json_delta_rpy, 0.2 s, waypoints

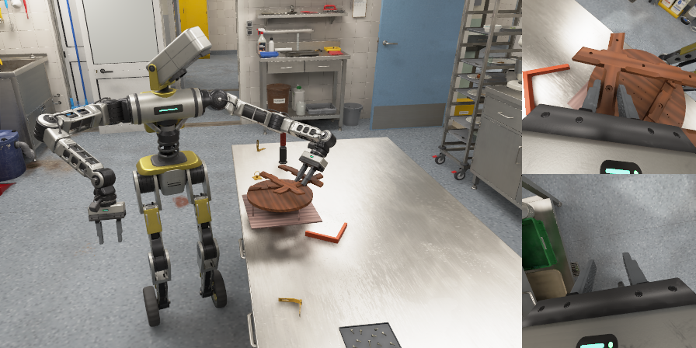R 524 -301 133, 26 -5 -96, -21 -98 0, 49. L 420 459 159, 22 -68 -70, -96 -29 -1, 30. Base. Camera 1835 -262 926, -85 33 -42, 37 93 -1

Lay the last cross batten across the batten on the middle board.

{"right": {"position": {"x": -0.2, "y": -0.2, "z": -0.2}}, "left": {"position": {"x": -12.4, "y": -32.5, "z": -6.0}, "rotation": {"roll": 0.0, "pitch": 0.0, "yaw": -14.0}, "grip": 0.01}, "base": {"forward": 0.0, "left": -0.1, "turn_left": 0.0}}
